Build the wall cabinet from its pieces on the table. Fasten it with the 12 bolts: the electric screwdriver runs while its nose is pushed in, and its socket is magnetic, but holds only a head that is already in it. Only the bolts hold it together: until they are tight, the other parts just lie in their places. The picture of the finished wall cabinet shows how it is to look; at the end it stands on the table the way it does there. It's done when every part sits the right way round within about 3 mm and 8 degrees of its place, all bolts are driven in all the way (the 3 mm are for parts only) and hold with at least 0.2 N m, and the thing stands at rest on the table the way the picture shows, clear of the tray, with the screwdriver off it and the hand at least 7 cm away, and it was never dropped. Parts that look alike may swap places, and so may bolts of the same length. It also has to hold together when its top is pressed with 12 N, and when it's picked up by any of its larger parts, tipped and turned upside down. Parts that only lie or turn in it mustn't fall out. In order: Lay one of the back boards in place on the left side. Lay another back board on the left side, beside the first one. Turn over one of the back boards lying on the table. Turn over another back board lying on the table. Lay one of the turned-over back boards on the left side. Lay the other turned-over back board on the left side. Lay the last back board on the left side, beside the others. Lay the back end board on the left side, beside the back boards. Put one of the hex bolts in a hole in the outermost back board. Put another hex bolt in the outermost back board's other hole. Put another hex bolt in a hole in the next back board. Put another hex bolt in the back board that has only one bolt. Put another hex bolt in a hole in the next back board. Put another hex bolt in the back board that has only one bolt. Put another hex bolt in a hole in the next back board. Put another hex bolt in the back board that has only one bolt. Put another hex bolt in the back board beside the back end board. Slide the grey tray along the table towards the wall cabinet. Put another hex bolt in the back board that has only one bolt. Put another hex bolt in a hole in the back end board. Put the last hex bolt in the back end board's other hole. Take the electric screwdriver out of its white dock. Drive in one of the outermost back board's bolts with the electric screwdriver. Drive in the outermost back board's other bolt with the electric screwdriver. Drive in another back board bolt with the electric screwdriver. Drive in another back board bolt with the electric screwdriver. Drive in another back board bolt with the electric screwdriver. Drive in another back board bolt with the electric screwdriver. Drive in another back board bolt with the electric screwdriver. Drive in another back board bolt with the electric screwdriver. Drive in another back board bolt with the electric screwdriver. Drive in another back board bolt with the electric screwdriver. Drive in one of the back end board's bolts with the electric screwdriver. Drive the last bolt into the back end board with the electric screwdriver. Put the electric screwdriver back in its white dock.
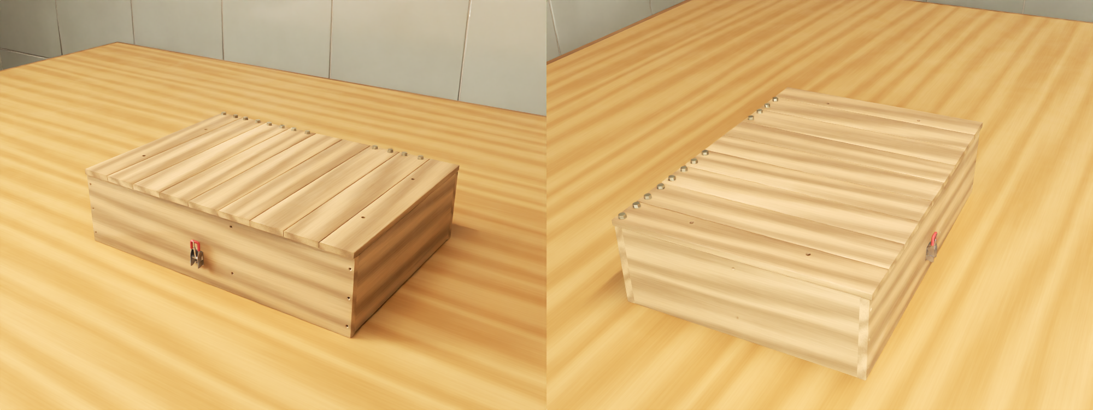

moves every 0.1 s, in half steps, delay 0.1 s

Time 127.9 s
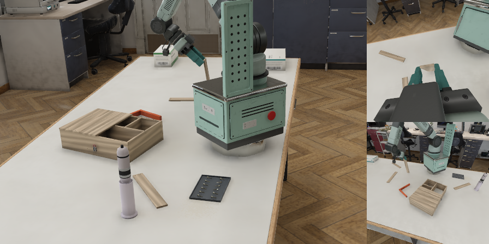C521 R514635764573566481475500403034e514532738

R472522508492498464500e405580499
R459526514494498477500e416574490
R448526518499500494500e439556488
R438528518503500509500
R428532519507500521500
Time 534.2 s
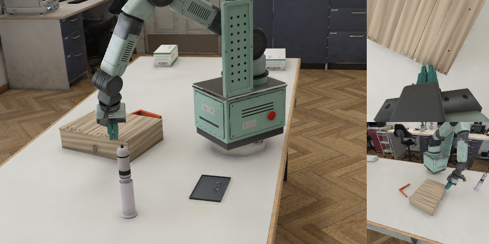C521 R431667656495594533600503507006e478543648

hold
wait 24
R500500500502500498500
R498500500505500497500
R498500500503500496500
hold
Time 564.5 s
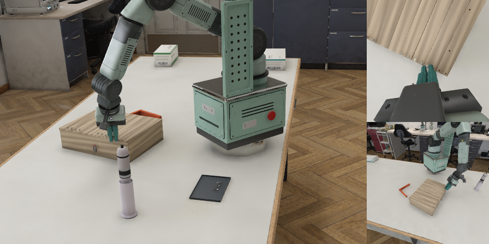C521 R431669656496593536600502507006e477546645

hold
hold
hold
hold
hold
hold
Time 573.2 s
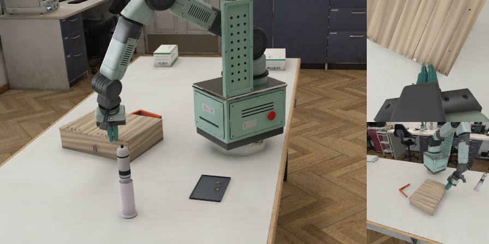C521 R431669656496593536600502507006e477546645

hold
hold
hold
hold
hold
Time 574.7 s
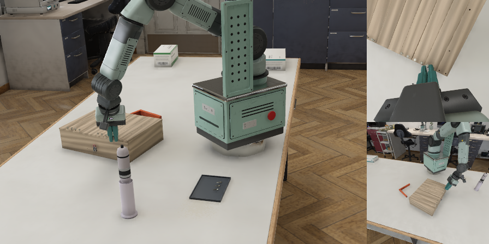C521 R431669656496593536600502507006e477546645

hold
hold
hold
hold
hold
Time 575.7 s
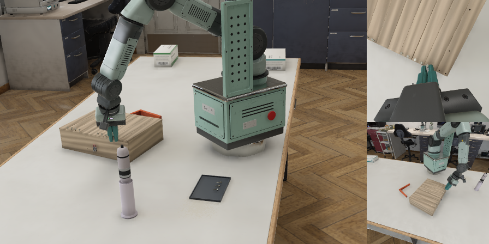C521 R431669656496593536600502507006e477546645

hold
hold
hold
hold
hold
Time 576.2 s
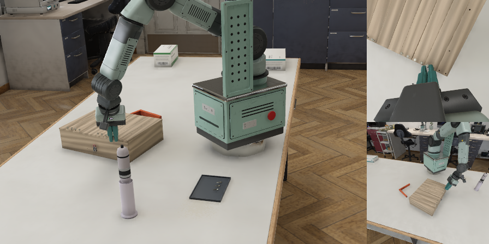C521 R431669656496593536600502507006e477546645

hold
hold
hold
hold
hold
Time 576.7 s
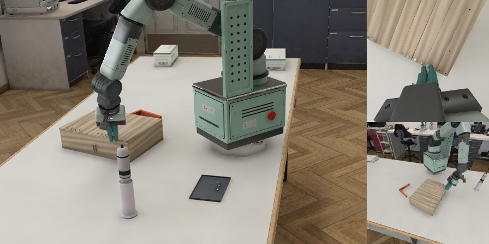C521 R431669656496593536600502507006e477546645

hold
hold
hold
hold
hold
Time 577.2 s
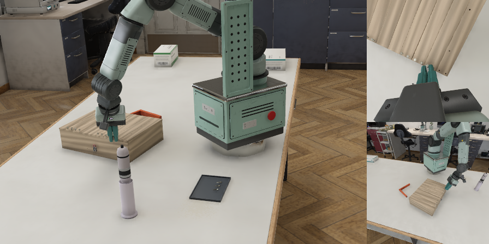C521 R431669656496593536600502507006e477546645

hold
hold
hold
hold
hold
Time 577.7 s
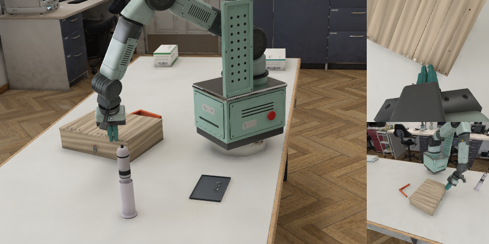C521 R431669656496593536600502507006e477546645

hold
hold
hold
hold
hold
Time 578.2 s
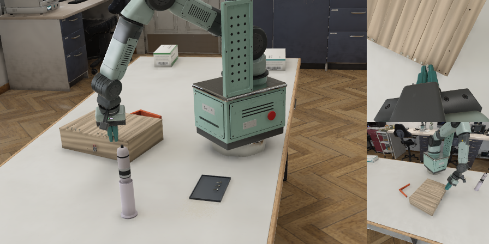C521 R431669656496593536600502507006e477546645

hold
hold
hold
hold
hold
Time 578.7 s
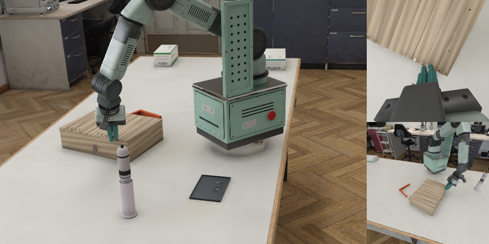C521 R431669656496593536600502507006e477546645

hold
hold
hold
hold
hold
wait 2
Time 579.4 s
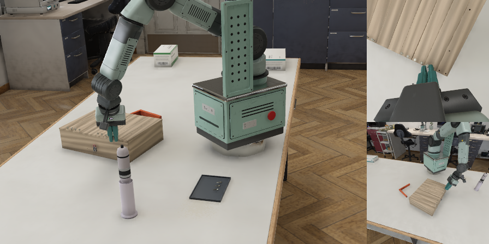C521 R431669656496593536600502507006e477546645

hold
hold
hold
hold
hold
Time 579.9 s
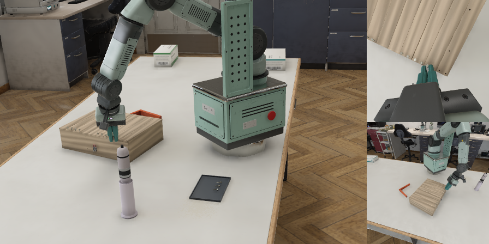C521 R431669656496593536600502507006e477546645

hold
hold
hold
hold
hold
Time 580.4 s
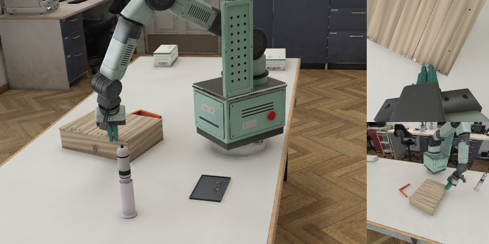C521 R431669656496593536600502507006e477546645

hold
hold
hold
hold
hold
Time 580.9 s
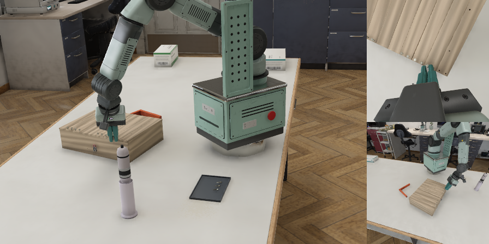C521 R431669656496593536600502507006e477546645

hold
hold
hold
hold
hold
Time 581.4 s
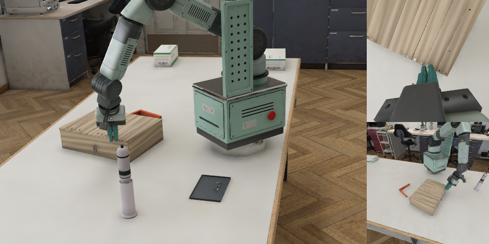C521 R431669656496593536600502507006e477546645

hold
hold
hold
hold
hold
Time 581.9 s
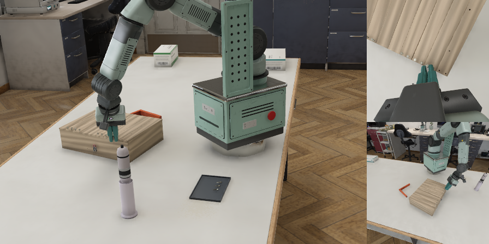C521 R431669656496593536600502507006e477546645

hold
hold
hold
hold
hold
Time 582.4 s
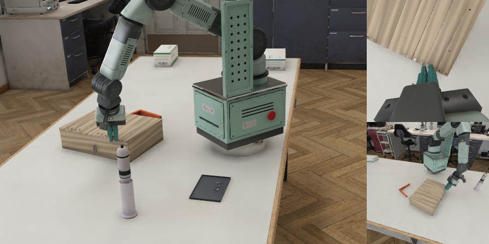C521 R431669656496593536600502507006e477546645

hold
hold
hold
hold
hold
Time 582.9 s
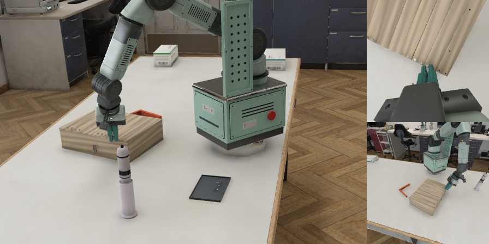C521 R431669656496593536600502507006e477546645

hold
hold
hold
hold
hold
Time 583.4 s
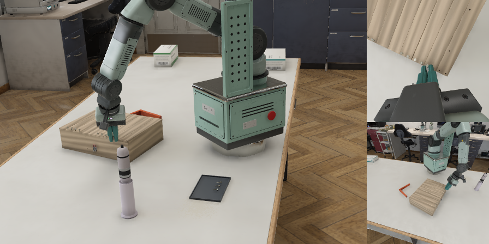C521 R431669656496593536600502507006e477546645

hold
hold
hold
hold
hold
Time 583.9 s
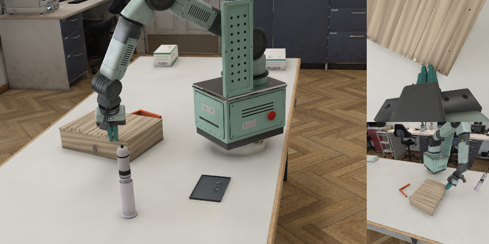C521 R431669656496593536600502507006e477546645

hold
hold
hold
hold
hold
hold
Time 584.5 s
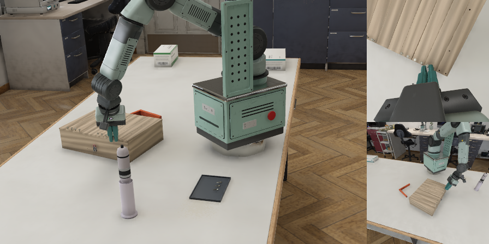C521 R431669656496593536600502507006e477546645

hold
hold
hold
hold
hold
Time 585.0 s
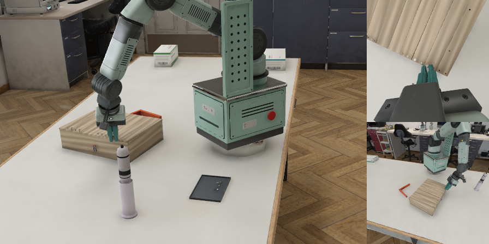C521 R431669656496593536600502507006e477546645

hold
hold
hold
hold
hold
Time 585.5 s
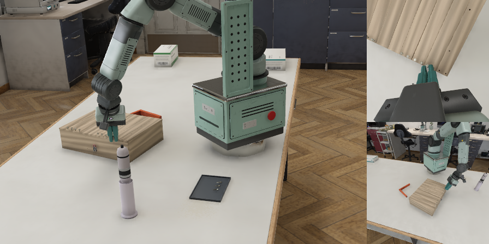C521 R431669656496593536600502507006e477546645

hold
hold
hold
hold
hold
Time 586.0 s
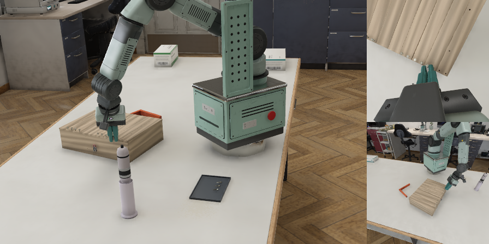C521 R431669656496593536600502507006e477546645

hold
hold
hold
hold
hold
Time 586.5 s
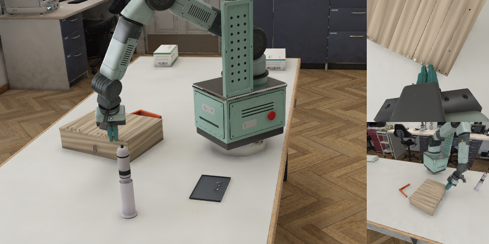C521 R431669656496593536600502507006e477546645

hold
hold
hold
hold
hold
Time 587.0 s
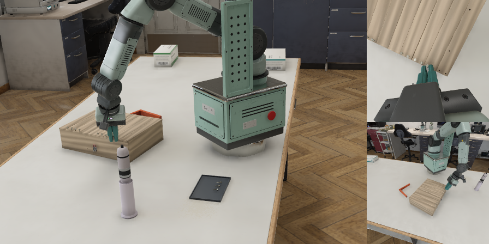C521 R431669656496593536600502507006e477546645

hold
hold
hold
hold
hold
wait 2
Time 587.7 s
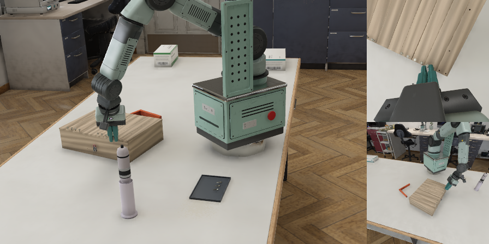C521 R431669656496593536600502507006e477546645

hold
hold
hold
hold
hold
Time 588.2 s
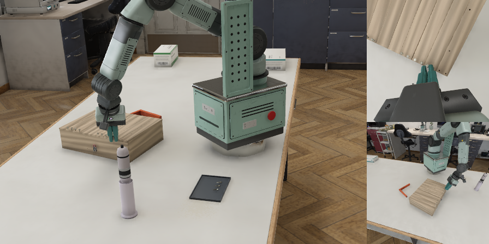C521 R431669656496593536600502507006e477546645

hold
hold
hold
hold
hold
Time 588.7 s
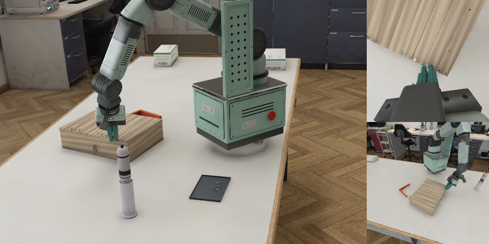C521 R431669656496593536600502507006e477546645

hold
hold
hold
hold
hold
